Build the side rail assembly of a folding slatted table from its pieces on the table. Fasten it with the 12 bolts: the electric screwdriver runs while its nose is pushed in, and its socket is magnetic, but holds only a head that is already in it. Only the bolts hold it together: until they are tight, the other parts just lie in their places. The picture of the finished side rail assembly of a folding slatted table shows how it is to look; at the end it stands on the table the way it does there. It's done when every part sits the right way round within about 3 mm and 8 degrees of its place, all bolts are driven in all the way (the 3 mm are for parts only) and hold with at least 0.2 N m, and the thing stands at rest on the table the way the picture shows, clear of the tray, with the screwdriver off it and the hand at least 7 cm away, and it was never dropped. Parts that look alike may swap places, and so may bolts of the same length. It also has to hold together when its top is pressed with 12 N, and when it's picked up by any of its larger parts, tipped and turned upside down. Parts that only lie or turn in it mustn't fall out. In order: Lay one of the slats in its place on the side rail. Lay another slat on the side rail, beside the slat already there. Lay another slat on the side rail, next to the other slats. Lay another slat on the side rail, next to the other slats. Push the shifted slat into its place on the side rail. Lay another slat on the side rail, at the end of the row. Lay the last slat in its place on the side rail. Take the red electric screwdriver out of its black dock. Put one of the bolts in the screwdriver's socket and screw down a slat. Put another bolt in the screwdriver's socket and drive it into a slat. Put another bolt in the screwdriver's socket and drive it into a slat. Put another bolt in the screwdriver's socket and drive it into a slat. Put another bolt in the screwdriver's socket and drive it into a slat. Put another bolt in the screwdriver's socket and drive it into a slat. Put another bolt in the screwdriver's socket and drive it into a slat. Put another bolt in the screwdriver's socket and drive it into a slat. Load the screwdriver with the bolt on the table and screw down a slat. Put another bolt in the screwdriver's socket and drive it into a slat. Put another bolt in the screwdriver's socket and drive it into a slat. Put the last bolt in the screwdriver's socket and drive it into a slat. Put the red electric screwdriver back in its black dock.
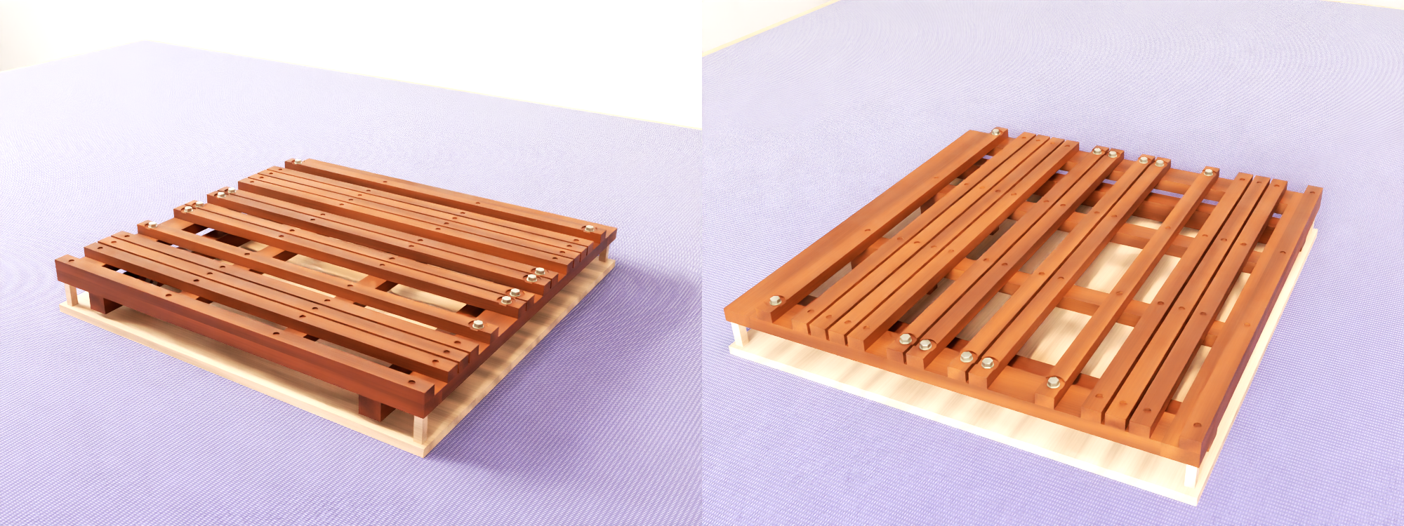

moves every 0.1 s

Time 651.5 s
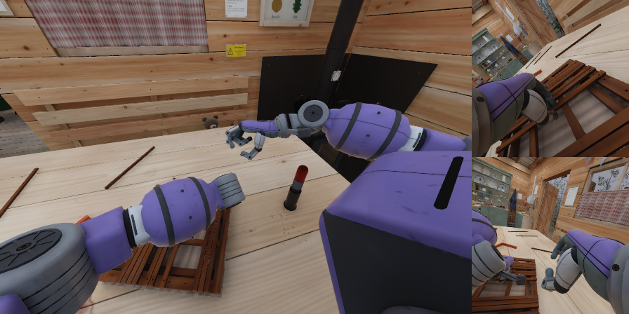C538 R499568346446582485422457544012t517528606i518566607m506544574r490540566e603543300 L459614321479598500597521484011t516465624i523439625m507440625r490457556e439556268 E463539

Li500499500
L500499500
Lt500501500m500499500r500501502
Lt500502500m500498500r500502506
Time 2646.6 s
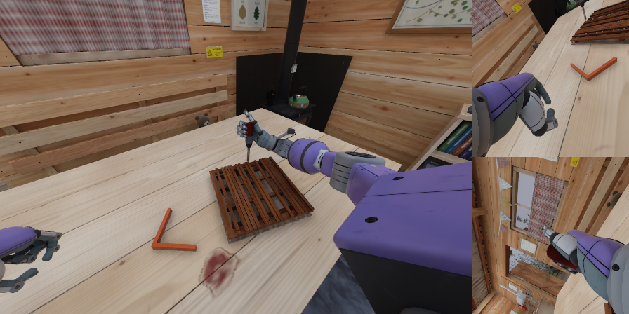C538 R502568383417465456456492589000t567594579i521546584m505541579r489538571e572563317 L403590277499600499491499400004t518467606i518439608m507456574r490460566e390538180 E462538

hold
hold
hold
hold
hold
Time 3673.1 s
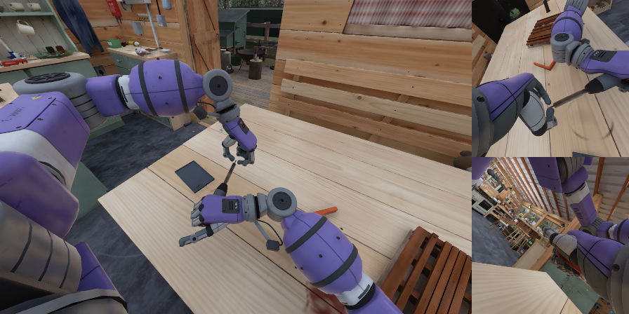C543 R474600293426567505433427486000t567594580i521533567m505533568r489532565e565590237 L500586335475597499407477530002t518466606i518440608m506456570r490460565e421533321 E536543

Lm500500502
Lm500500502r500500501
Lm500500502
Lm500500502
Lm500500502
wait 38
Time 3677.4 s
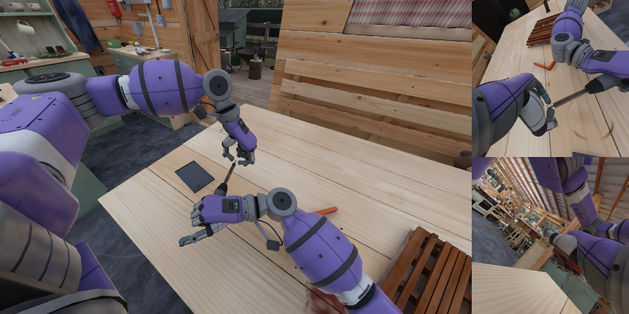C543 R474600293426567505433427486000t567594580i521533567m505533568r489532565e565590237 L500586335475597499407477530004t518467606i518439608m506456574r490460566e421533321 E536543

hold
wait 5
R500500498 L501500501
R497501492 L504499507
R497500484 L508499509500499499500
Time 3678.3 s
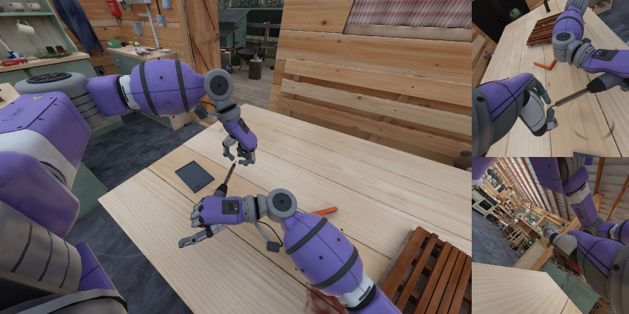C543 R473600292426567505433427486000t567594580i521533567m505533568r489532565e566591236 L501586336475597499407477530004t518467606i518439608m506456574r490460566e422533322 E536543

R503497477499503501500 L512502498501496495500
R514493474497507504500 L513506482502493490500
R529487475495511507500 L512508467503491487500
R540482476493514510500 L511508462502491486500
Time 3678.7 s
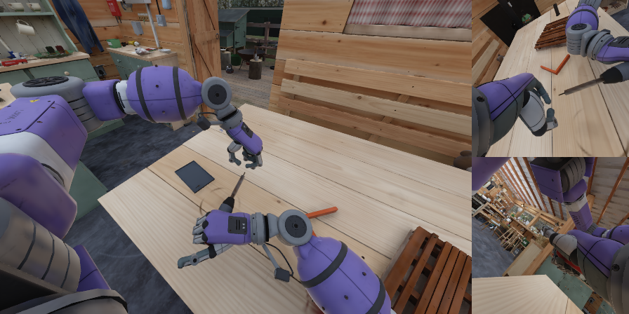C543 R477598283424565508435424493000t567594580i521533567m505533568r489532565e574594223 L506588332485599499404485523004t518467606i518439608m506456574r490460566e418534319 E536543

R544481476492515512500 L509506468501493488500
R546482476491515513500 L506504478500495492500
R547482476490514513500 L503502489
R546482477490513513500 L501501497
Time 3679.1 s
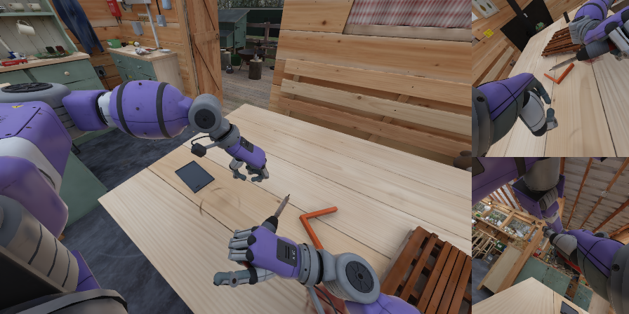C543 R498589273416551519452414519000t567594580i521533567m505533568r489532565e583593197 L510590320499600501401499513004t518467606i518439608m506456574r490460566e413535316 E536543

R547482477490512514500
R545482477490511515500e501487443
R545482476490511516500
R545482476489510516500
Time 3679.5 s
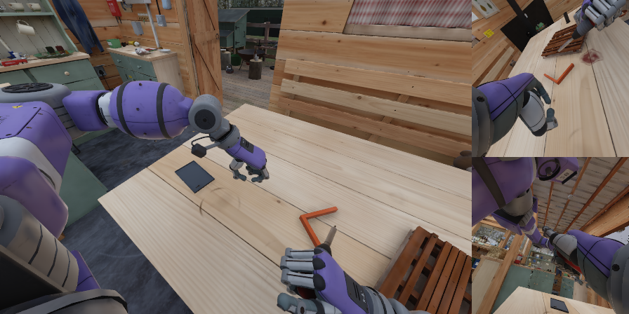C543 R517580263411536528477411539000t567594580i521533567m505533568r489532565e586587172 L510590320499600500401499513004t518467606i518439608m506456574r490460566e413535316 E536543

R546481478489509516500
R545481481489508517500
R544481481489507517500
R544480479489507517500
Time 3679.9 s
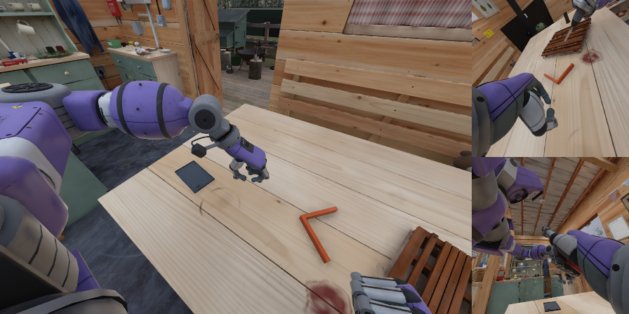C543 R536572254408519535504417555000t567594580i521533567m505533568r489532565e587573154 L510590320499600500401499513004t518467606i518439608m506456574r490460566e413535316 E536543

R544481477489506518500
R545482476488505518500e500460472
R546482476488504518500
R546482477489503519500
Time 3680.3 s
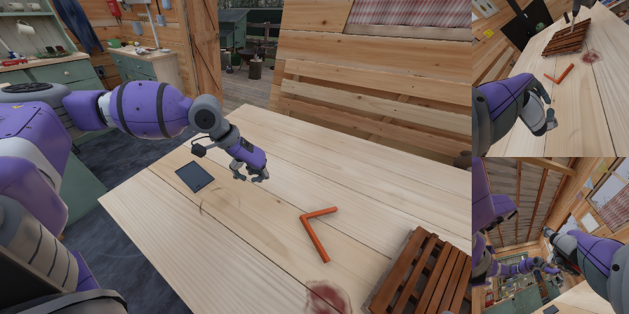C543 R555563244408503540528432568000t567594580i521533567m505533568r489532565e587556142 L510590320499600500401499514004t518467606i518439608m506456574r490460566e413535316 E536543

R546482477489502519500
R545481477489501519500
R545480477489500519500
R543484479490499518500
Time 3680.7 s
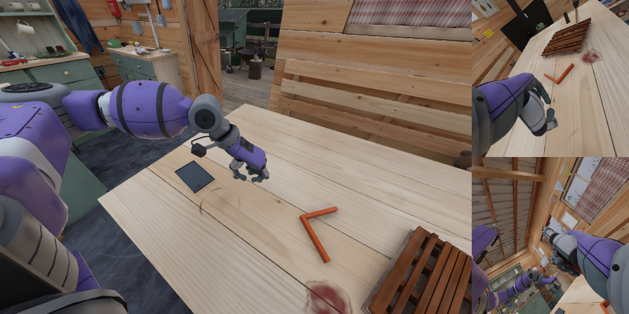C543 R573554235411484542545454577000t567594580i521533567m505533568r489532565e582547135 L510590320499600500401499513004t518467606i518439608m506456574r490460566e413535316 E536543

R537496482492499516500
R528509485494499512500
R516519491496500507500
R506522497
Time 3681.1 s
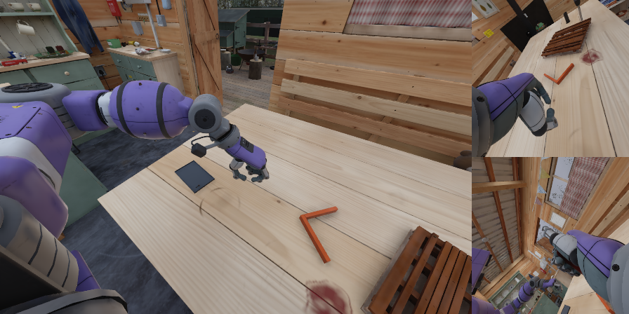C543 R585556229414473543550471581000t567594580i521533567m505533568r489532565e582545134 L510590320499600500401499513004t518467606i518439608m506456574r490460566e413535316 E536543

R501520500500500500500
R500515500
R500508500
hold
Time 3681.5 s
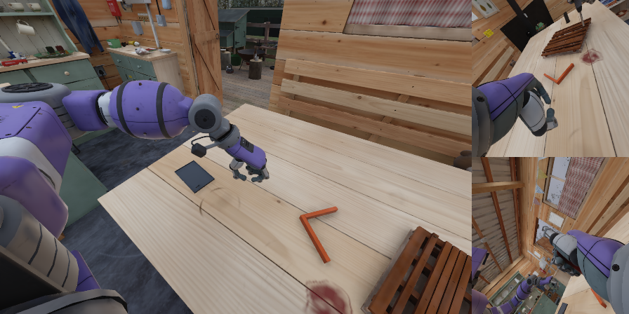C543 R585563229414472543550471581000t567594580i521533567m505533568r489532565e585546136 L510590320499600500401499513004t518467606i518439608m506456574r490460566e413535316 E536543

hold
hold
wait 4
E499500
E487502
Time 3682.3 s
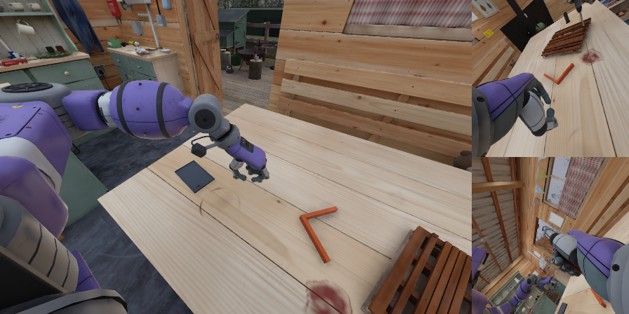C543 R585563229414472543550471581000t567594580i521533567m505533568r489532565e585546136 L510590320499600500401499513004t518467606i518439608m506456574r490460566e413535316 E536543

E462504
E430508
E398512
E371515
